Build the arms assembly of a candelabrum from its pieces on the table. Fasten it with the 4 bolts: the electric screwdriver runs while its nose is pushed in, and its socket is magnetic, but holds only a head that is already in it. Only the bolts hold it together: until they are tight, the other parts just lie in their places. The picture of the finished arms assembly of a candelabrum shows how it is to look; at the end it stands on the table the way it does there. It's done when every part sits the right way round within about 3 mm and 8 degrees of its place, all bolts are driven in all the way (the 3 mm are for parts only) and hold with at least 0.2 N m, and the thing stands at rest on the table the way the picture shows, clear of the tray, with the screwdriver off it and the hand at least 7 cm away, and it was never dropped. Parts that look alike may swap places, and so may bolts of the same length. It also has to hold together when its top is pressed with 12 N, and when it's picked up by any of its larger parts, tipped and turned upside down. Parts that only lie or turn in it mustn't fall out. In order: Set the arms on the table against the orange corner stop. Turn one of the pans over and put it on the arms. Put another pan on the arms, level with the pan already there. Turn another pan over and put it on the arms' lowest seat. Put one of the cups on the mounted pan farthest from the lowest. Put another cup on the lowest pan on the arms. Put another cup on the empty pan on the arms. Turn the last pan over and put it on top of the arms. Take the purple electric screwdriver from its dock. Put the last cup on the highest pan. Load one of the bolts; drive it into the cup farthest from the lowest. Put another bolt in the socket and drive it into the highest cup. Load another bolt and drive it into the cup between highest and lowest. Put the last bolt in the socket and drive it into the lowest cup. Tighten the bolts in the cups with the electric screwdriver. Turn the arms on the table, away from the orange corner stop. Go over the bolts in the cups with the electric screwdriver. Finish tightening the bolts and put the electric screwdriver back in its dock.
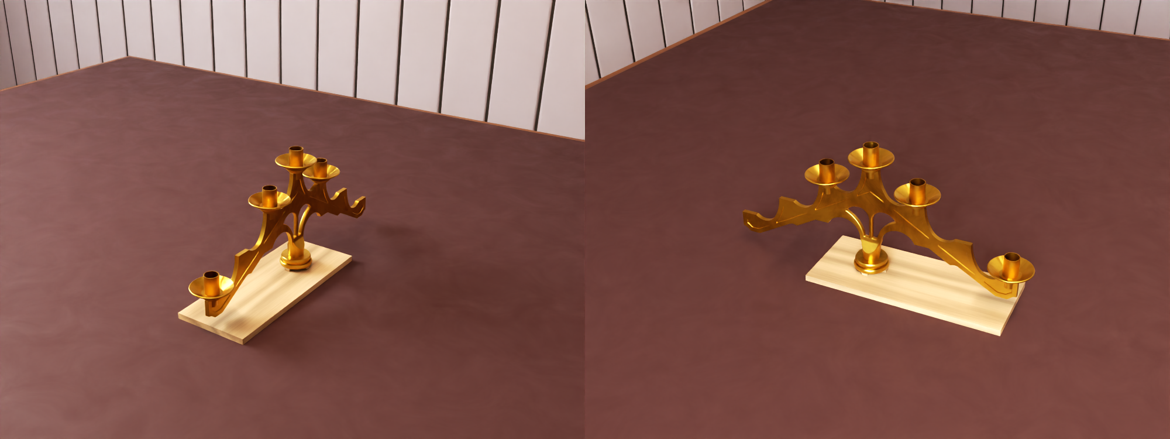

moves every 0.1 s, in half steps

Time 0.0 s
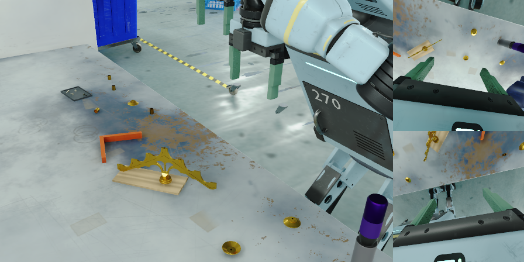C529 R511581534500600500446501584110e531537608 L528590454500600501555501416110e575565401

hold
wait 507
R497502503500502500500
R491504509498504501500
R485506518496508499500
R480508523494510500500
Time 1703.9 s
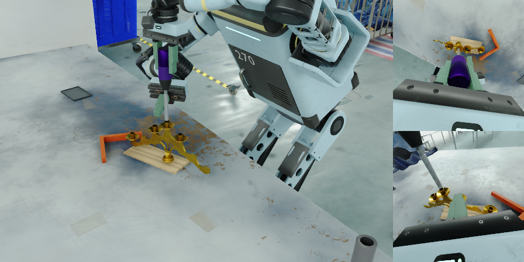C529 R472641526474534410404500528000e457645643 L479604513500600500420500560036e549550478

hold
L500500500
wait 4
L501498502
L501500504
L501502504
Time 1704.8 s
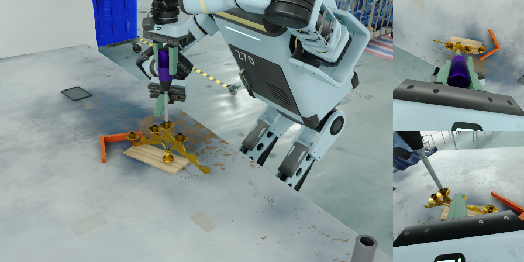C529 R472641526474534410404500528000e457645643 L479604513500600500420500560036e548551477

hold
hold
L500500500
hold
L500500500
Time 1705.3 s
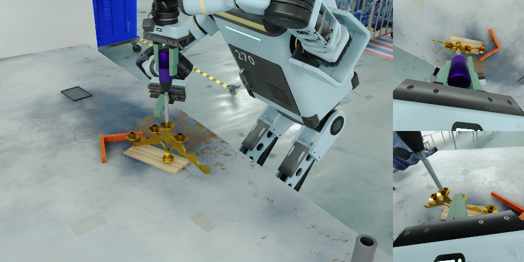C529 R472641526474534410404500528000e457645643 L479605513500600500420500560036e548551477

hold
hold
L501500502
hold
L500500500
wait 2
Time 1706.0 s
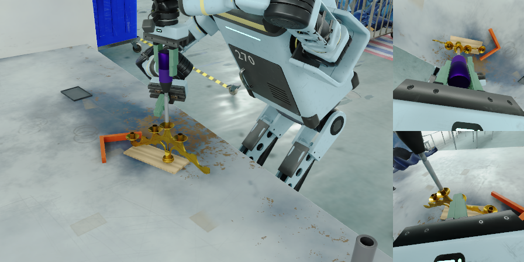C529 R472641526474534410404500528000e457645643 L479606514500600500420500560036e548551477

L500500500
hold
hold
hold
L500500500
hold
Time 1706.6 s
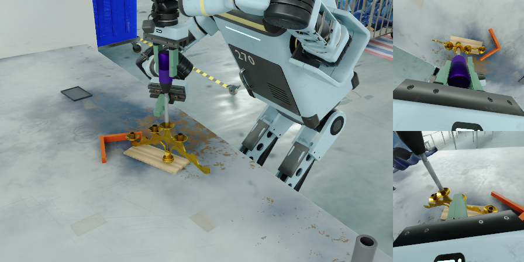C529 R472641526474534410404500528000e457645643 L479606514499600500420500560036e548552477

L500500500
hold
hold
hold
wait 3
L500500500
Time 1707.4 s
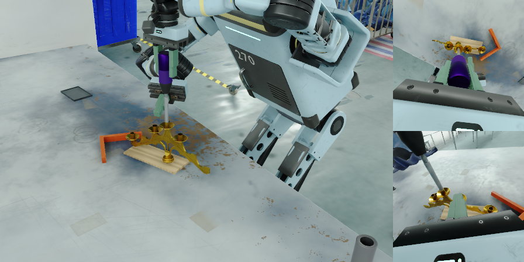C529 R472641526474534410404500528000e457645643 L479606513500600500420500560036e548552477

L500504500
L502506499
L502508499
L500506500
L500504500
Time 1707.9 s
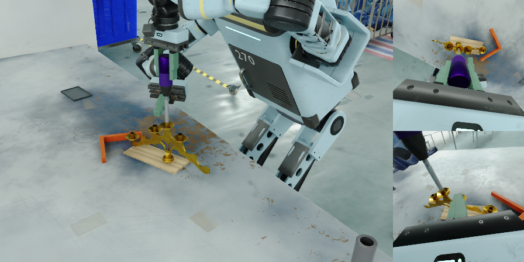C529 R472641526474534410404500528000e457645643 L479608513499600500420500560036e548553476

hold
hold
hold
hold
hold
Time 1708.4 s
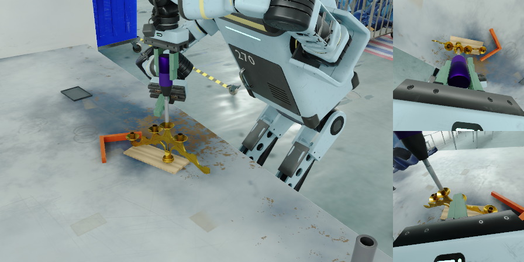C529 R472641526474534410404500528000e457645643 L479608513499600499420500560036e548553476

Le480562477
hold
L499502498
hold
hold
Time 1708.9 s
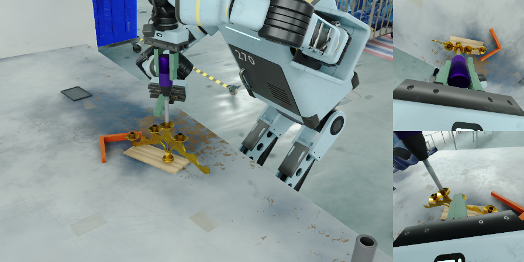C529 R472641526474534410404500528000e457645643 L479608513499600500420500560036e545561473

hold
hold
hold
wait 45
L500506500
L500514500
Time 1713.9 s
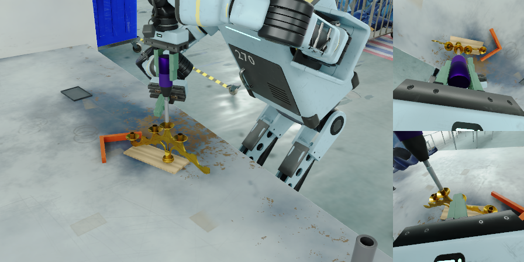C529 R472641526474534410404500528000e457645643 L479609513499600499420500560036e545561473

L500516500
hold
hold
hold
hold
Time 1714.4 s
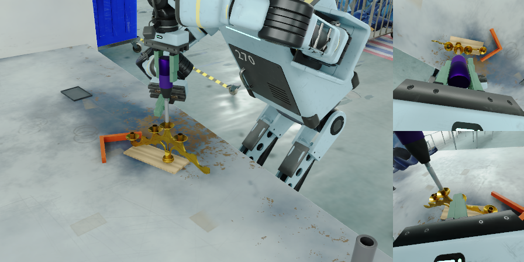C529 R472641526474534410404500528000e457645643 L479610514499600499420500560036e545561473

hold
L500510500
hold
hold
hold
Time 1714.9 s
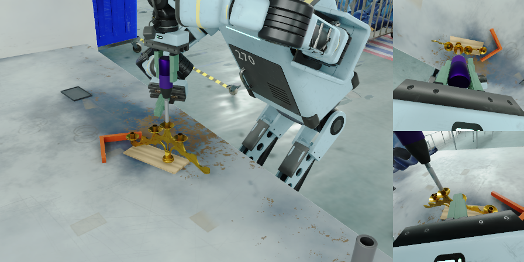C529 R472641526474534410404500528000e457645643 L479610514499600499420500560036e545561473

hold
hold
L500502500
L500494500
L500494500
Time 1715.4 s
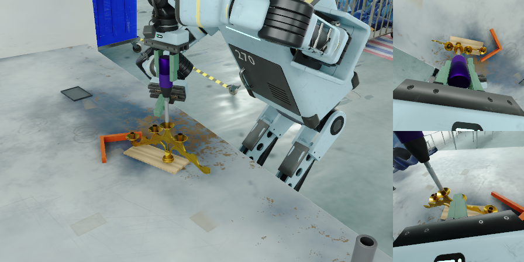C529 R472641526474534410404500528000e457645643 L479609514499600499420500560036e545561473

hold
hold
L500498500
Le453636486
hold
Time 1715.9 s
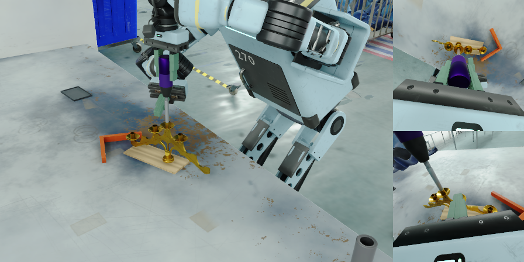C529 R472641526474534410404500528000e457646643 L479609514500600498421501561035e543567472

hold
L501500496
L501498502
hold
hold
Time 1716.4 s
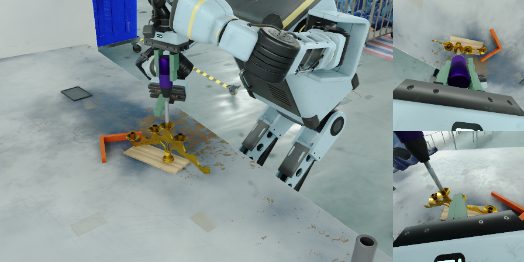C529 R472640526474534410404500528000e457646643 L479609513500600499420500560036e539578471

hold
hold
hold
hold
hold
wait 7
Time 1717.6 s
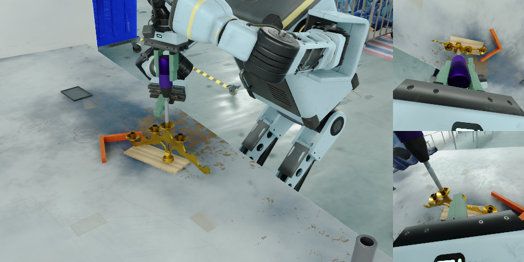C529 R472641526474534410404500528000e457646643 L479609513500600499420500560036e539578471

hold
hold
hold
hold
hold
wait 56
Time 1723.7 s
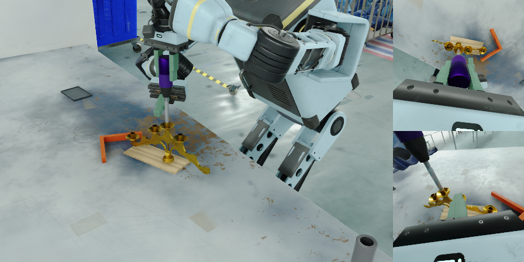C529 R472641526474534410404500528000e457646643 L479609513500600499420500560036e539578471

hold
hold
hold
hold
hold
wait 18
